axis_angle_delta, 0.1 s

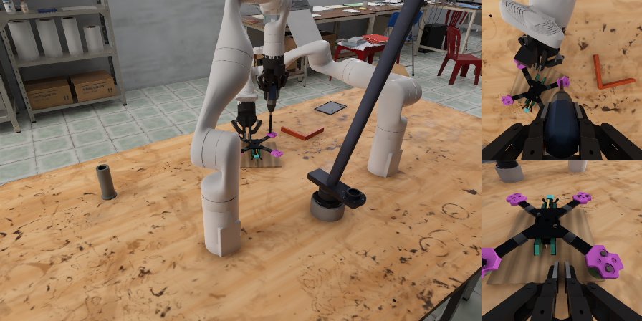R 486 -41 790, -65 41 -64, 54 84 0, 8. L 429 -112 977, 0 0 -100, -8 -100 0, 34. Camera -542 664 1433, 72 -47 -52, -55 -84 0

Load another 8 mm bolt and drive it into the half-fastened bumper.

right position: 0.1 -0.1 -0.3; rotation: -0.67 -0.68 -0.28 0.4; gripper: 0.9
left position: 0.0 0.0 -0.3; gripper: 2.4
